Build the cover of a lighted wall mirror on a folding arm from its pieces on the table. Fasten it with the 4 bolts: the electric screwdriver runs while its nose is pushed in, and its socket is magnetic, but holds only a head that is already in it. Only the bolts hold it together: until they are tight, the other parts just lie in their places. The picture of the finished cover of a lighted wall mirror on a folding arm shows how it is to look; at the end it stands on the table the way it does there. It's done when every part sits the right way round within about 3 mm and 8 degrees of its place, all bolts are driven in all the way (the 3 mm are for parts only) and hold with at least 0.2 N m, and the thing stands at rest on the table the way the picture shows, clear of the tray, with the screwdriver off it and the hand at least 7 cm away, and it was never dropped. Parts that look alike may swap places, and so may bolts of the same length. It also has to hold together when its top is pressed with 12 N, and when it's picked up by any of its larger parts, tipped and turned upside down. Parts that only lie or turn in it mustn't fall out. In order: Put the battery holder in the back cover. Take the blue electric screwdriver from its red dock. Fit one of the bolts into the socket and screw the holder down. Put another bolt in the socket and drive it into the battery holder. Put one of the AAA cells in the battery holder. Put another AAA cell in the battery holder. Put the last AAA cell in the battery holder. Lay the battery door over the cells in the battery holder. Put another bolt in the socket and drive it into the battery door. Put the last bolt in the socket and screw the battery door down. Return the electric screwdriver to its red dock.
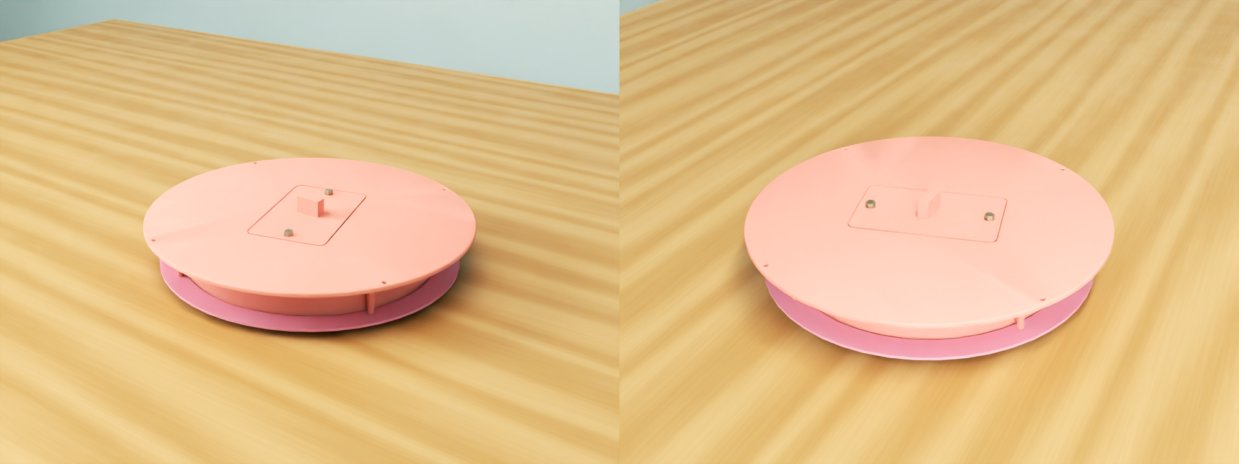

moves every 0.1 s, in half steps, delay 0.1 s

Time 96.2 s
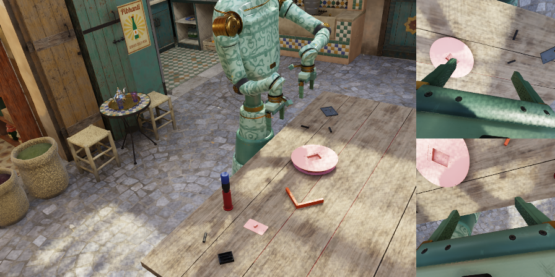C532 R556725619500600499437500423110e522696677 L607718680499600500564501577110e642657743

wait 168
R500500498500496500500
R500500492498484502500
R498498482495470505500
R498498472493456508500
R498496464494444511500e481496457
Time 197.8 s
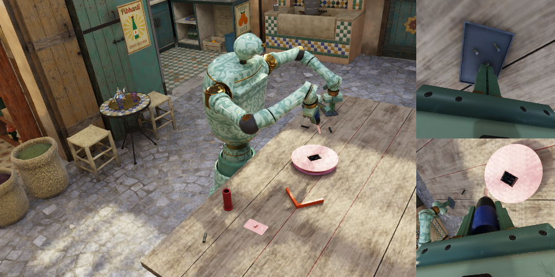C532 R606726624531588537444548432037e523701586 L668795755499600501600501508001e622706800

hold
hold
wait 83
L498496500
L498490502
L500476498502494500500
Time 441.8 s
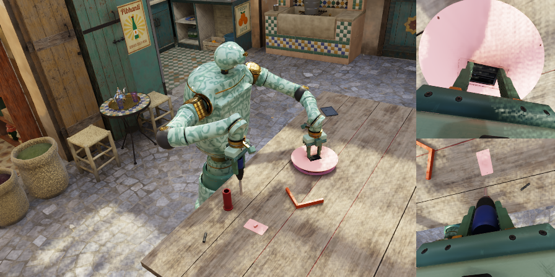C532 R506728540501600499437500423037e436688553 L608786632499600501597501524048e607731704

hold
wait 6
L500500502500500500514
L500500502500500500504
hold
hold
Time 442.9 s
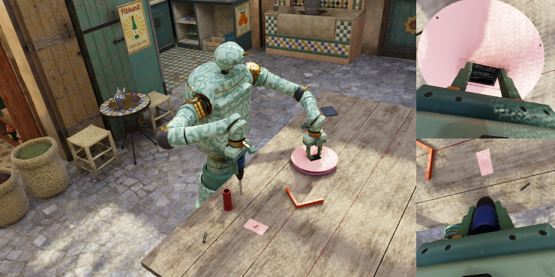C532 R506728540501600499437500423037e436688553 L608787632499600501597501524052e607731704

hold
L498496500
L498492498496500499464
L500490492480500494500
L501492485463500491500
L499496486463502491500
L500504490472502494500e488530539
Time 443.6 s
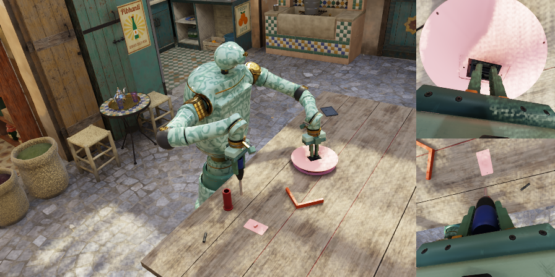C532 R506728539501600499437500423037e436688553 L608785630503599487597501524016e607733710

L501508494485500495500
L500508500
L499504504
L498502511
L499502513
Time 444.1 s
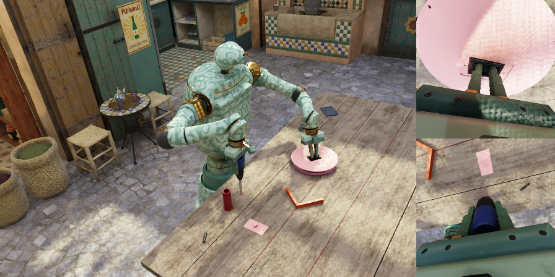C532 R506728539501600499437500423037e436688553 L608786629506596474597500524016e606737716

L499504513
L498504511
hold
hold
L500498502
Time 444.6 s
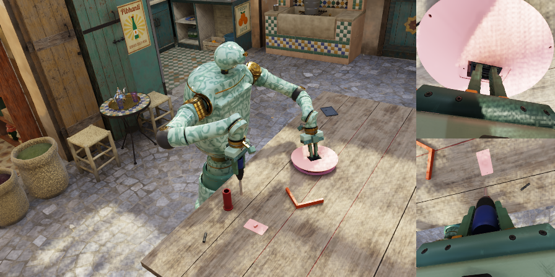C532 R506728540501600499437500423037e436688553 L608787631506596474597500524016e606737718

L502496498
L501496494
L500498492
L500500492
L501504496
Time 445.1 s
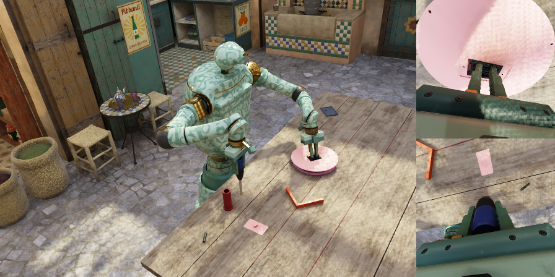C532 R506728540501600499437499423037e436688553 L608786630506596475597500524016e606737716

L500506502
L499504506
L498504509
L498504509
L498506511
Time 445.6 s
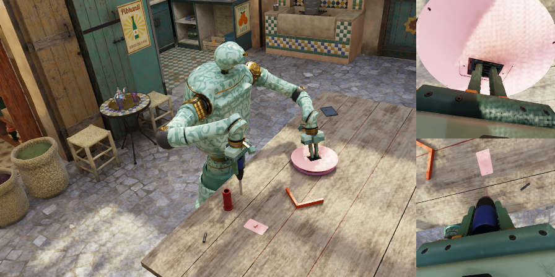C532 R506728539501600499437500423037e436688553 L608786629506596474597500524016e606737716

L498506511
L497502507
L500492502507500503500
L502480498513500503500
L502470491522500506500
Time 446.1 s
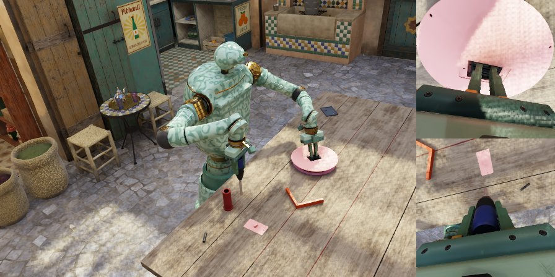C532 R506728540501600499437499423037e436688553 L608786631506597476597500524016e606736717

L504468489530500508500
L504468489530500506500
L503470493524500505500
L502480498513500503500
hold
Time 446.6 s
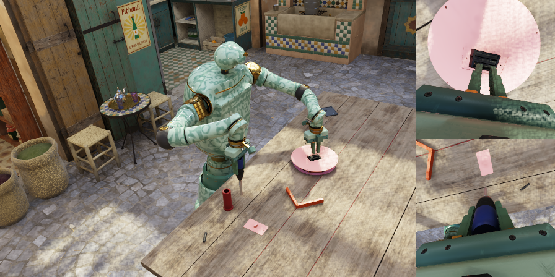C532 R506728539501600499437499423037e436688553 L609778628500600499597501524016e608727702

L500498500502500500500
hold
hold
hold
hold
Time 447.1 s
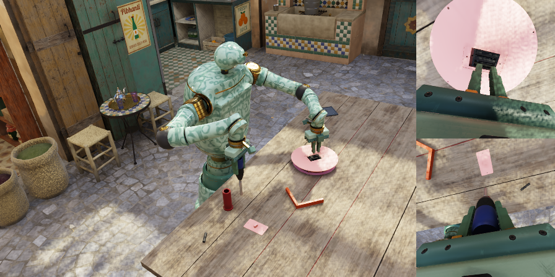C532 R506728540501600499437500423037e436688553 L609777628499600501597500524016e608726700

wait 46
L500494500
L498488498
L491480498500496500500
L483472495500490500491
L465466489500482500500
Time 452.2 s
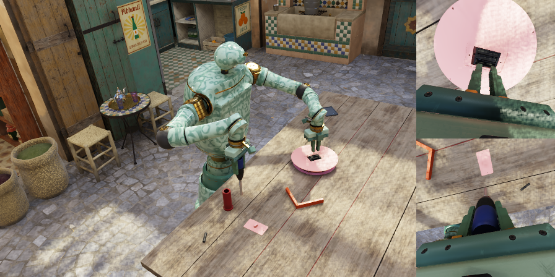C532 R506728540501600499437499423037e436688553 L608774627499600501597500526016e609725699

L445466483500472500500
L428472480500464500500
L418482478500460502500
L415490477500460502500
L415492475500458500500
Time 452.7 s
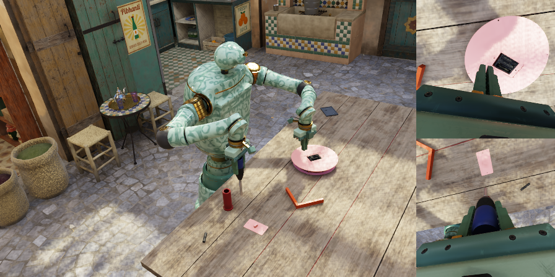C532 R506728540501600499437499423037e436688553 L591768622499600501584500554003e609718693

L415492475498458500500e480490453
L413492473498458502500
L413494473500458502500
L415494473500458500500
L412492471500456500500
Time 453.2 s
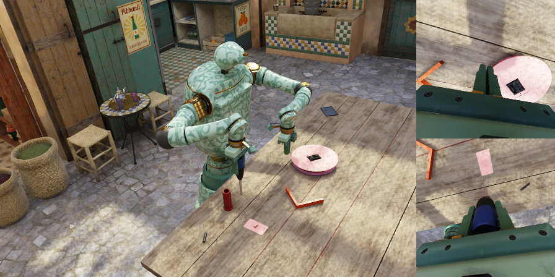C532 R506728540501600499437499423037e436688553 L567766614499600501557500582003e603714679

L408492470498456500500e457484442
L419492474498460500500
L437492481498468500500
L459494488500478502500
L474496493500486502500
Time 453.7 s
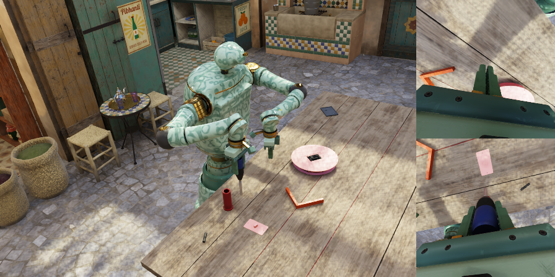C532 R506728539501600499437499423037e436688553 L547765607499600500525501597003e592708665

L487498497
hold
hold
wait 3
B500498500
B500493500
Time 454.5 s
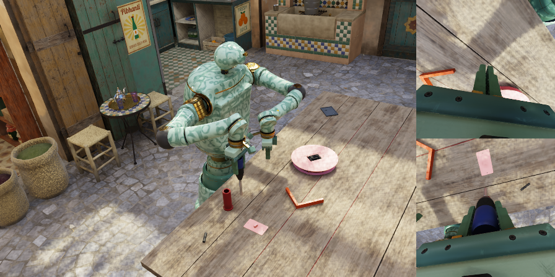C532 R506728539501600499437500423037e436688553 L544764607499600500521500598003e590707662

B500487500
B500482500
B500477500
B501472500
B501468501
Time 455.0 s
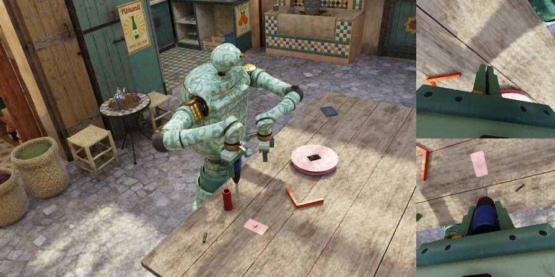C532 R501728534501600499437499423037e431688547 L539764601499600500521501598003e585707656

B500463501
B500459500
B501456500
B501452500
B501449500
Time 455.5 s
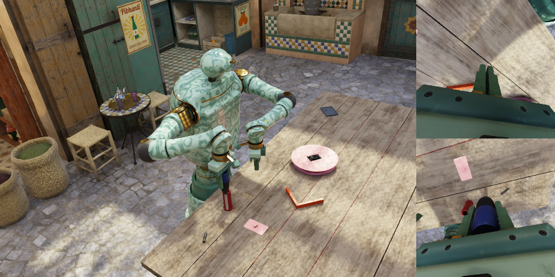C532 R488728518501600499437499423037e419688531 L527764585499600500520501598003e572707641

B501447501
B500446501
B500445500
B501444500
B501444500
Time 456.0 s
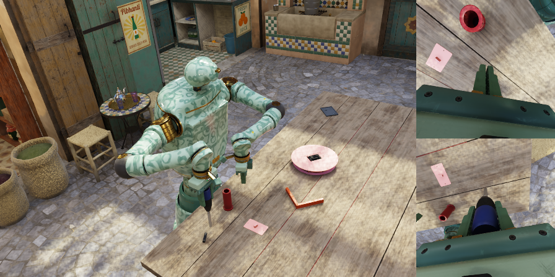C532 R470728495501600499437499423037e401688509 L509764562499600500520501598003e554707618

B501444500
B501445501
B500447501
B500449500
B501451500
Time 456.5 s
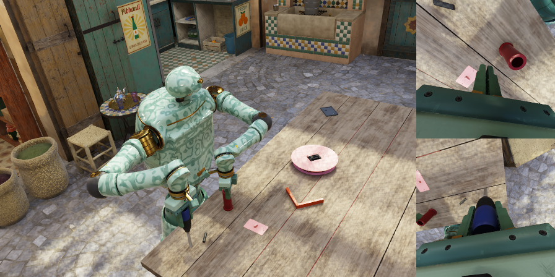C532 R451728471501600499437500422037e382688485 L490764539499600500520500598003e535707595

B501454500
B500457501
B500461501
B501466500
B501471500
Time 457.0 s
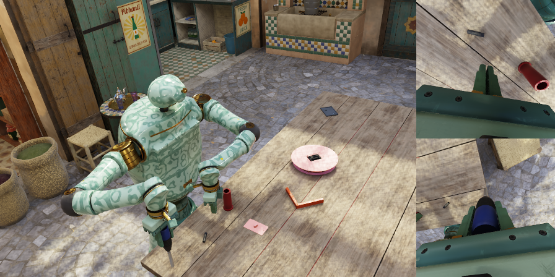C532 R436728453501600499437500422037e367688466 L475764520499600500520500598003e520707576

B500475500
B500480500
B500486500
B500491500
hold
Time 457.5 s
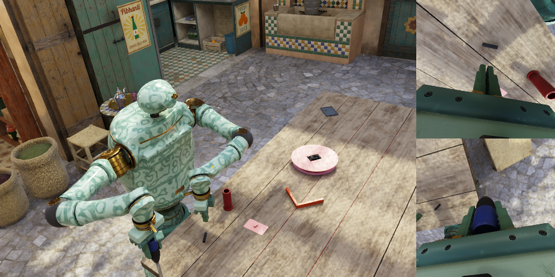C532 R428728443501600499437500422037e359688456 L467764510499600500520500598003e512707566

hold
hold
hold
hold
hold
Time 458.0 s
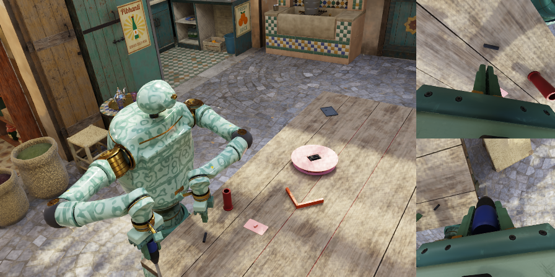C532 R428728442501600499437499422037e359688456 L466764510499600500520501598003e512707566

hold
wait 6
L496504501
L493510497
L493524495
L493540495
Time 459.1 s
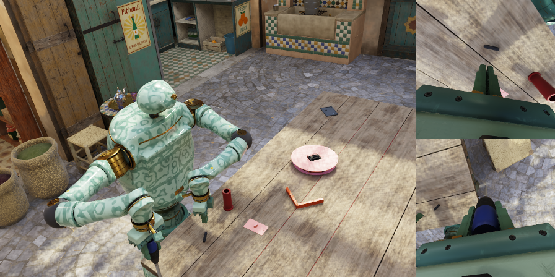C532 R428728442501600499437500422037e359688456 L466766509499600500520500598003e511708565

L495562497
L498576500
L500574502
L500562500
L500546500
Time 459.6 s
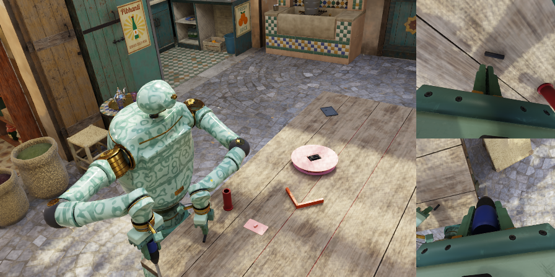C532 R428728442501600499437500422037e359688456 L465782508499600500520500598003e508719566

L500528498e493526506
L500514498
L498506500
L498502500
hold
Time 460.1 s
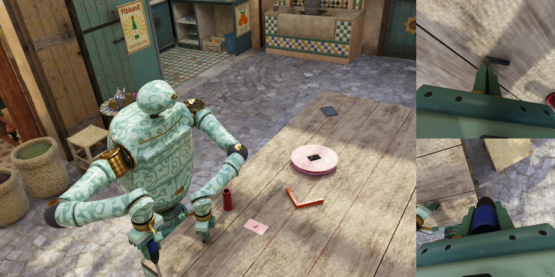C532 R428728442501600499437500422037e359688456 L465790508499600500520500598003e506725566

hold
L500498502
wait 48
L497500505
L492500512
L488502521
